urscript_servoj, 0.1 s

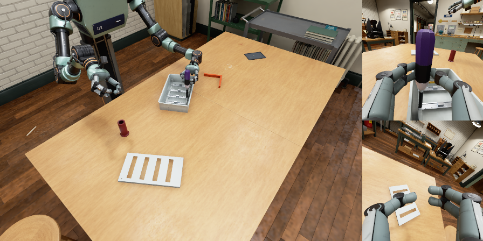R joints 30 29 106 16 -67 74, 701 -400 363, 92 -14 -36, 6 -87 49, 20, tips 0 -19 129, 12 18 131, -12 18 131. L joints 31 8 55 92 -70 -1, 667 102 141, 41 -91 -11, -91 -41 1, 24, tips 0 22 145, 12 -20 146, -12 -20 146. Torso joints 689. Base. Camera 1319 -706 877, -46 52 -72, 76 65 -1
servoj([0.5238, 0.5115, 1.8444, 0.2805, -1.1625, 1.2846]) # right
rq_move(216) # right
set_thumb([0.000, -0.019, 0.129]) # right
set_index([0.012, 0.018, 0.131]) # right
set_middle([-0.012, 0.018, 0.131]) # right
servoj([0.5353, 0.1442, 0.9609, 1.5974, -1.2267, -0.0240]) # left
rq_move(206) # left
set_thumb([0.000, 0.022, 0.145]) # left
set_index([0.012, -0.020, 0.146]) # left
set_middle([-0.012, -0.020, 0.146]) # left
set_torso([0.689])
set_base([0.000, 0.000, 0.0000])

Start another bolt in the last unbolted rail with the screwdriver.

servoj([0.5225, 0.5127, 1.8459, 0.2809, -1.1622, 1.2857]) # right
set_thumb([0.000, -0.018, 0.129]) # right
set_index([0.012, 0.017, 0.131]) # right
set_middle([-0.012, 0.017, 0.131]) # right
servoj([0.5361, 0.1449, 0.9629, 1.5989, -1.2272, -0.0231]) # left
rq_move(235) # left
set_thumb([0.000, -0.001, 0.136]) # left
set_index([0.012, -0.002, 0.140]) # left
set_middle([-0.012, -0.003, 0.139]) # left
